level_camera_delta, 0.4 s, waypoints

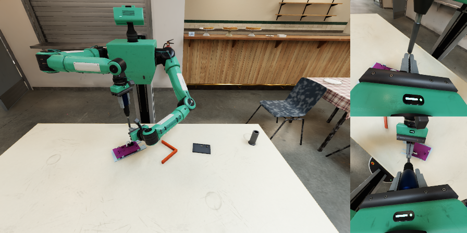R -273 447 774, 2 100 -1, -46 0 -89, 37. L -261 622 764, -68 32 66, 70 -1 72, 3. Base. Camera 1510, 1 56 83, 100 -1 0

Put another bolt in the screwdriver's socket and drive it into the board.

R499500498500422500463 L500499499500500500497 B500500500
